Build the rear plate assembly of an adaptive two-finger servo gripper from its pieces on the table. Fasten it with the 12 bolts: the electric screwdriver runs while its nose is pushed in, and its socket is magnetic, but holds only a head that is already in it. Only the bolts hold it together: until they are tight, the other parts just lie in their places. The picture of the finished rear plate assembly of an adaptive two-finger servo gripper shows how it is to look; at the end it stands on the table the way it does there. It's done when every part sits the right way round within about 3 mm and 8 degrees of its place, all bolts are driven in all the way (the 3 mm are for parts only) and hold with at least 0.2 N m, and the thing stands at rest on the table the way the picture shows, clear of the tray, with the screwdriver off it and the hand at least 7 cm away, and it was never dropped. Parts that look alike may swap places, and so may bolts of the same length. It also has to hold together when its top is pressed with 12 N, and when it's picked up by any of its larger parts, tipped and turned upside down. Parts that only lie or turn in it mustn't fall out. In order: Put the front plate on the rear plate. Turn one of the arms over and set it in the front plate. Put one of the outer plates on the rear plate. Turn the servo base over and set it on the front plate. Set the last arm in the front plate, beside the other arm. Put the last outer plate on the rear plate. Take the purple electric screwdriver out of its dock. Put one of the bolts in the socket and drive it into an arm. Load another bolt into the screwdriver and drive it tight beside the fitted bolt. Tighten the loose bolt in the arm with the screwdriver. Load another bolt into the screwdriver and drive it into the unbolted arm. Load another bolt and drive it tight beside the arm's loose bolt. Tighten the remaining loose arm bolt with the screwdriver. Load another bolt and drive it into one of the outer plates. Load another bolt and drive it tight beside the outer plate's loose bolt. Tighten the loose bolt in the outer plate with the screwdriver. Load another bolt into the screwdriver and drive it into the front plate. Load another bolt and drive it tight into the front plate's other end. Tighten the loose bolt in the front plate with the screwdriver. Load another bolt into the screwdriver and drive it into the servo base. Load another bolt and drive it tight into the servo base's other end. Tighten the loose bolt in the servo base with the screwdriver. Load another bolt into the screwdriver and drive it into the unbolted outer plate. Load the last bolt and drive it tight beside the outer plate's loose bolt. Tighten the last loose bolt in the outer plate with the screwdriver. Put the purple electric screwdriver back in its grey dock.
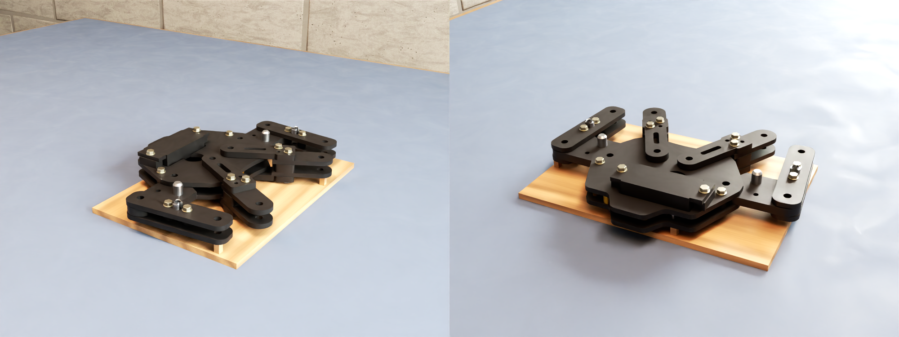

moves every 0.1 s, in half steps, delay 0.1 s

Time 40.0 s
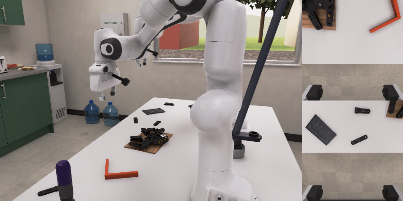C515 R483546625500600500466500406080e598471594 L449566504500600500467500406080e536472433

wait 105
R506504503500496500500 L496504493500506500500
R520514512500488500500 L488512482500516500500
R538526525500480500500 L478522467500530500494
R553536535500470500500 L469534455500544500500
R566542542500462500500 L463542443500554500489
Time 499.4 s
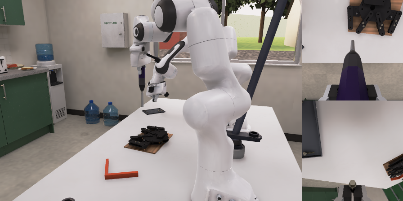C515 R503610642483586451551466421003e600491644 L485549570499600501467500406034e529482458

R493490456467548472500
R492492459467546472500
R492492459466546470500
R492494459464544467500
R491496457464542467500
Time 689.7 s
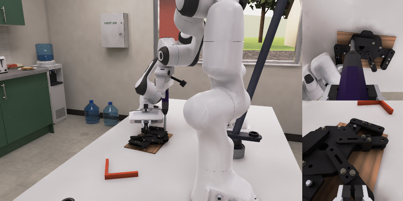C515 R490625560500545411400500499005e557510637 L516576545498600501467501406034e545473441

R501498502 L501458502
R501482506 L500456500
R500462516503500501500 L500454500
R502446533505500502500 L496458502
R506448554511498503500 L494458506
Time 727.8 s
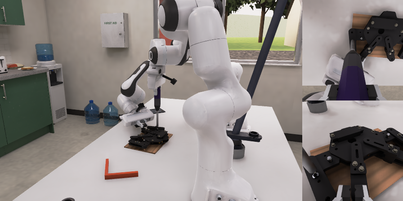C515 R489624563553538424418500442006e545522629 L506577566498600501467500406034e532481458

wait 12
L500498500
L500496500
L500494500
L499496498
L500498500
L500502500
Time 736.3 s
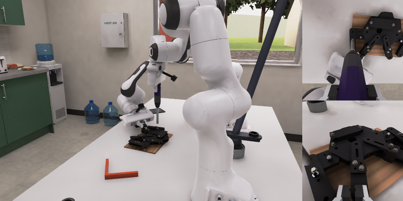C515 R489624563554538424418500442006e544523629 L506572566499600501467500406034e533480456

R495450521503500501500 L497466499
R500446534506500503500 L498466501
R511464562516502509500 L498466501
R525486589525502514500 L498466501
R529496600531502515500e552434500 L496466502
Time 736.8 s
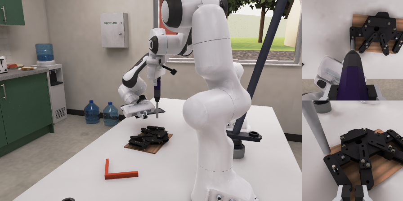C515 R490614574551547428418501443006e550512629 L506564566498600501466500406034e534479454

R529498600531502515500 L496466500
R529500605531504515500 L494468501
R530500607532504517500 L492468502
R530500607532504517500 L490468503
R529502605532502517500 L486470503
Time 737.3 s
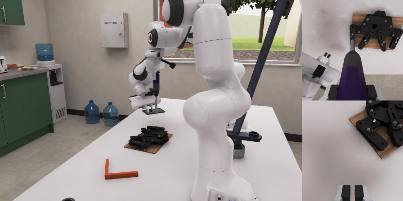C515 R498614602539572443415504447006e564496627 L504555566499600501466500406034e535478453

R528502603532504517500 L481472503
R527504601532504517503 L479476502
R528502603532504517500 L475480504
R528500603532504517500e536476492 L472486503
R526498604530504518500 L469492505
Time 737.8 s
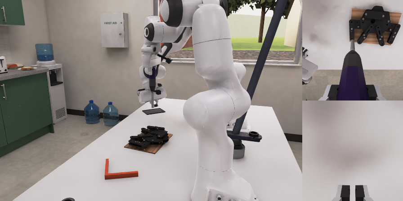C515 R506614630524590465413505452007e574486622 L499549567499600501466500406034e534478453

R527502606530506518500 L469496505
R527504606530506518500 L469500505
R528510603530506518500 L472498508
R525518593527504517505 L472498508
R520528576522504516500 L473496505
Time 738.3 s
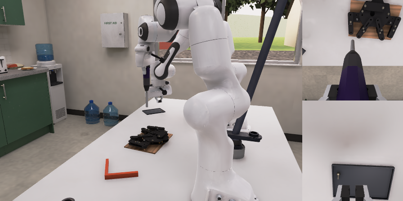C515 R513616658507599489409502458007e581482622 L491549569499600500466500406034e531480456

R514534552517502511500 L477496503
R508536532511502508500 L481498503
R503534514 L486498503
R501530506503500501500 L490498503
R500522500
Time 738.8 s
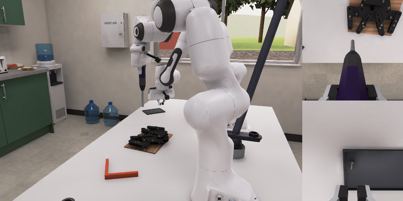C515 R516624669500600499409500459012e580486628 L485549570499600501467500406034e528482458

R499516498500500500503
R500508500
hold
R500500500500500500494
hold
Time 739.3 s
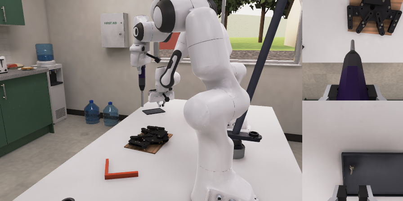C515 R516627669500600499409500459015e578488630 L485549570498600501467500406034e528482458

hold
hold
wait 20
R502502499500502500503
R503506496500506500500
R504512495500508500506
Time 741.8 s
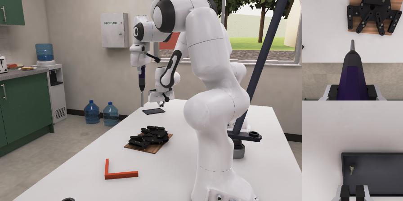C515 R516627669500600499408500460011e578488630 L485549570498600501467500406034e528482458

R503516496502510499500
R503516496502510499500
R500514496501508502500
R501514497500506500500
R501514497500504500500
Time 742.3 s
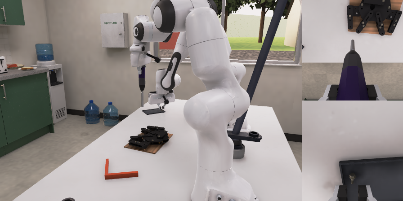C515 R517631667500600500405500468014e575490631 L485549570498600501467500406034e528482458

R502512499
R500508500
R500506500
R500504500
R500504500
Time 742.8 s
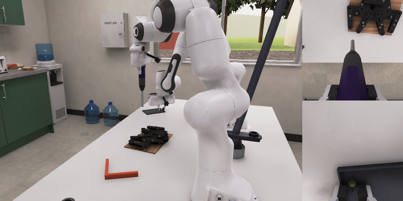C515 R517634667500600500405500469014e574491632 L485549570498600501467500406034e528482458

hold
R500502500
R500502500500500500497
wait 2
R499502498500500500497
hold
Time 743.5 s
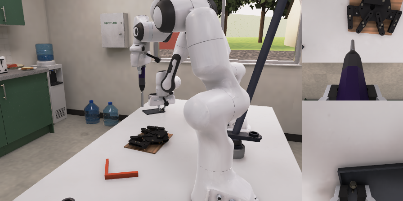C515 R517634667500600500405500469012e573492632 L485549570498600501467500406034e528482458

R499502498500500500497
hold
hold
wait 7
R497500499
R495500498
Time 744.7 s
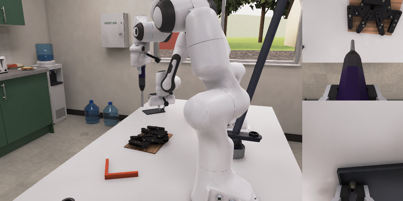C515 R517634667500600500405500470009e573492632 L485549570498600501467500406034e528482458

R491502496
R494502497
R494502497
R496500497
R496500497498500501505
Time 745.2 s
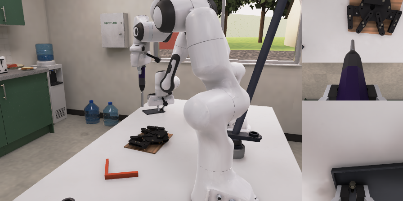C515 R515634667500600500405500470009e573492632 L485549570498600501467500406034e528482458

hold
R501500502500500500500
R500500500
R500498500
R498490501
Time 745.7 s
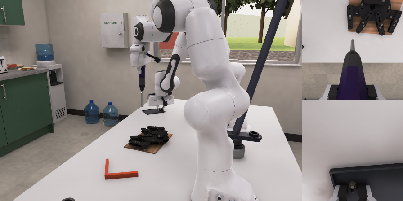C515 R515634666500600500405500469014e573492632 L485549570498600501467500406034e528482458

R498482501
R497482504
R498488505
R498492505
R499494503
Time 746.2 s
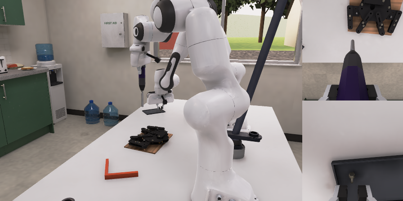C515 R514631667500600500405500469014e574490630 L485549570498600501467500406034e528482458

R499498503
hold
hold
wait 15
R500500500500500500503
R500502500500498500500
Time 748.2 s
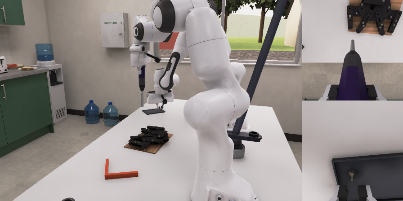C515 R514630668500600500405500469014e575490630 L485549570498600501467500406034e528482458

R500506500500494500500
R500510500500492500496
R501512502
R501512502500498500500
R500510500
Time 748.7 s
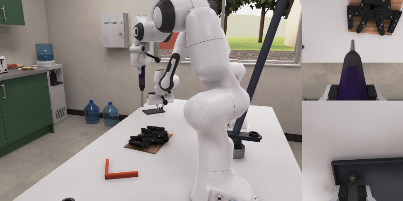C515 R514632668500600500406500465013e574491632 L485549570498600501467500406034e528482458

R497508499
R498508501
R500506500
R502504499
R500504500
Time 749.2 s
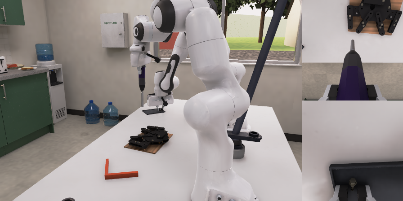C515 R514634668500600500406500465013e572493633 L485549570498600501467500406034e528482458

R500504500
hold
R499500498500500500496
hold
hold
R500500500500500500497
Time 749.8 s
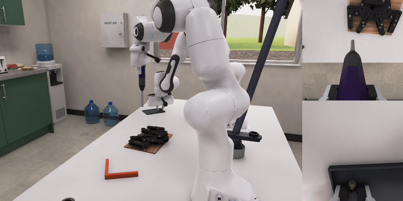C515 R514635668500600500406500465007e572493633 L485549570498600501467500406034e528482458

hold
hold
hold
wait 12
R500500500500500500490
R502490499
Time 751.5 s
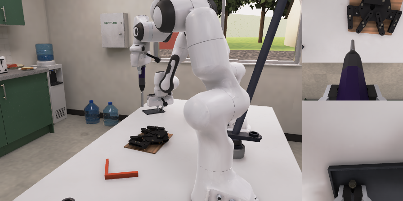C515 R514635668500600500406500465003e572493633 L485549570498600501467500406034e528482458

R502474499e520484494
R501452502
R499436503
R494426489492502502500
R489424472484508504500
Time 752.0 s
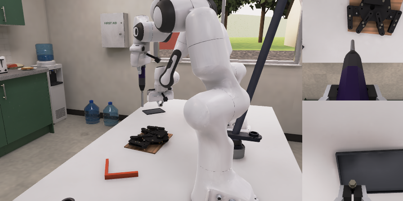C515 R514624667500600500406499465003e578488629 L485549570499600501467500406034e528482458

R486438457476512506500
R484460445470514507500
R486478440466516509500
R484484440465516507500
R484488440464516505500
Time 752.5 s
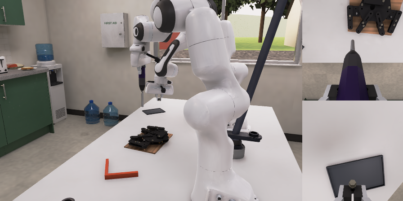C515 R511611654491597477403486479003e586481622 L485549570498600501467500406034e528482458

R481488440464516505500
R482488441464516505500
R484488440463514504500
R483490439463514504500
R483492439463514504500
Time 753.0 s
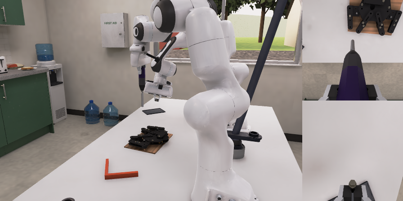C515 R506608639482584450402478499003e587480622 L485549570498600501467500406034e528482458

R485494438462512502500e500512525
R484494440462512500500
R484498440463512499500
R482500441463512499500
R483500439462510500500
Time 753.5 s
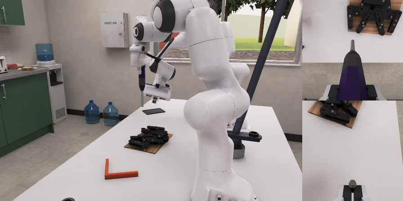C515 R502607622474564428403480517003e586483627 L485549570498600501467500406034e528482458

R483500439461510498500
R483500439462508497500
R485498438462508497500e490536546
R484498436462506497500 L504498512
R483498434464506496500 L511500528
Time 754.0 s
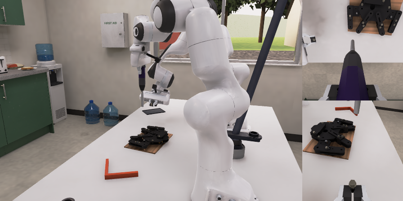C515 R497606606469537412405491530003e583490637 L485549570498600501467500406034e528482458

R480498433470504498500 L516500539
R481498440477504499500 L517498545
R484498449486502499500 L515498542
R486496460493500499500 L512500535
R489496472497500499500 L507498526
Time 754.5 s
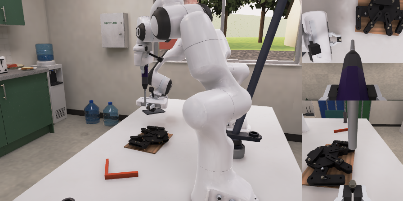C515 R492605590467517407406499534003e579499644 L489549581499600500467500406034e526488465

R492498481 L506498520
R493498488 L506496515
R494500489 L506496511
R496500493 L503496505
hold
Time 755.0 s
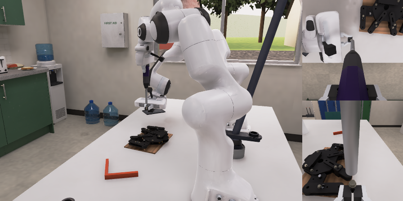C515 R490605585467517407406500534003e576500644 L490549585498600501467500406034e525491469

hold
L500498500
hold
hold
hold
hold
hold
hold
L500498500
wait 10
L500504500
L501512502
L498514501
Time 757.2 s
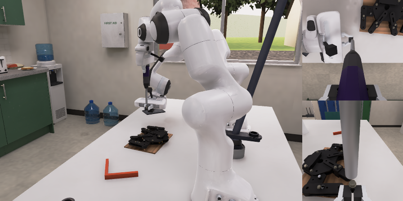C515 R490605585467517407406500534003e576500644 L490550585498600501467500406034e525491470

R500498500 L498512501
L498508501
L502506499
L502504499
L502504499
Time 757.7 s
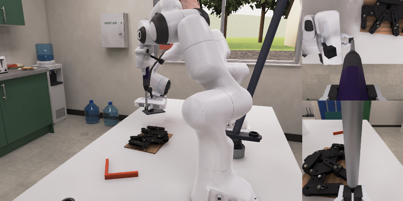C515 R490605585467517407406500534003e576500644 L490553585498600501467500406034e524491470

L500508500
R500498500 L500510500500500500500
L498510501
L497510499
hold
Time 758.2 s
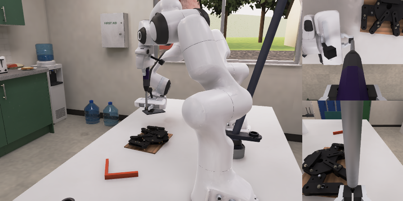C515 R490605585467517407406500534003e576500644 L490553585498600501467500406034e524491470

hold
L500508500
L500504500
hold
hold
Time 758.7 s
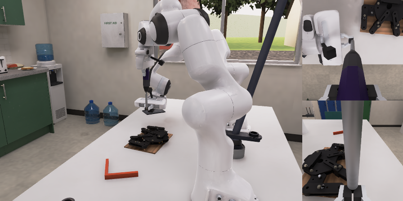C515 R490605585467517407406500534002e576500644 L490554585498600501466500406034e524491470

hold
hold
L500504500
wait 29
R500500500500500500514
R500500500500500500509 L500502500
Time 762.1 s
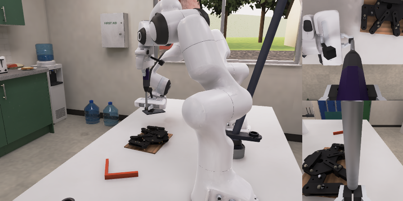C515 R490605585467517407406500534002e576500644 L490554585498600501467500406034e524491470

R500498500 L500498500
L500490500
L498486501
R503502505 L500476500
R505504513503496501500 L501464497
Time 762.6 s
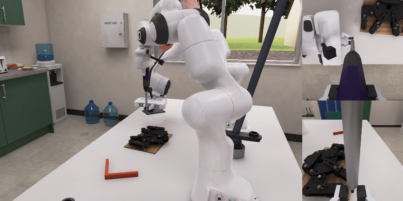C515 R490605585467517407406500534011e576500644 L490553585498600501467500406034e524491470

R502504512507492501500 L514462479
R499504503511490499500 L528474455
R496506493513486500500 L541502437
R496508488514482501500 L549534431
R494506485516480500500 L542562439
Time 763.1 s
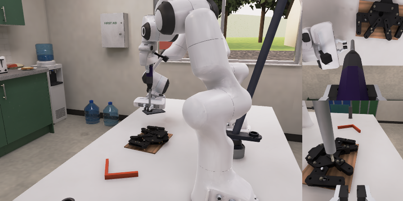C515 R490606586475525406403497525011e575498642 L497549575498600502466501406034e529484461

R492506481515478499500 L526576459
R491508480513478500500 L511572478
R492510481512478501500 L504558491
R492506481512476501500 L501540497
R492506481511476499500 L499532498
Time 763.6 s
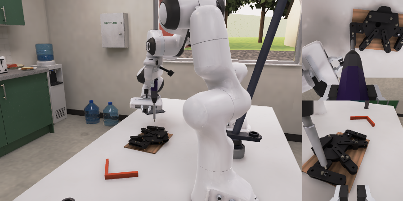C515 R488608581495536407400495503011e569499637 L502567567498600501467500406034e533480456

R492508481509476500500 L500522500
R491508480506476499500 L498516501
R491508480505474497500 L497510499
R492506481504474498500 L497508499
R493506483502474499500
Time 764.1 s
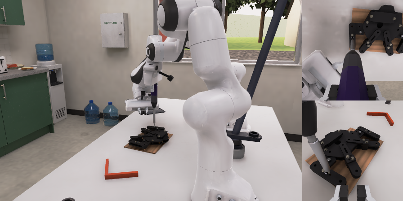C515 R486610576517542411402497479011e561502633 L502573567498600501467500406034e531481458

R494506485502476499500e474526498
R495506482501476497500
R492506481498474496500
R493508479498474496500
R496512480496476497503
